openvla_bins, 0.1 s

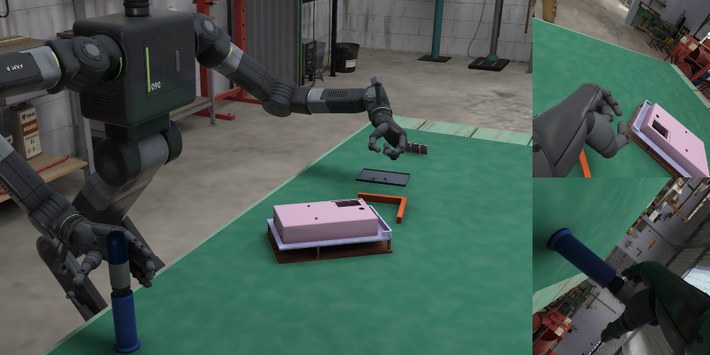R -265 178 1119, 27 44 -86, 95 4 32, 96, tips 15 -12 123, 21 105 124, 4 106 125, -12 107 122, -28 103 103. L 298 -59 1678, -51 71 -49, -84 -30 45, 2, tips 17 -34 106, 18 -60 108, 7 -43 74, -10 -40 66, -21 -39 60. Base. Camera 719, -1 -93 -37

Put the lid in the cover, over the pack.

124 121 136 128 128 128 255 128 128 128 128 128 128 128 128 128 128 128 128 128 128 128 128 128 128 128 128 128 6 128 128 128 128 128 128 128 128 128 128 128 128 128 128 128 128 128 128
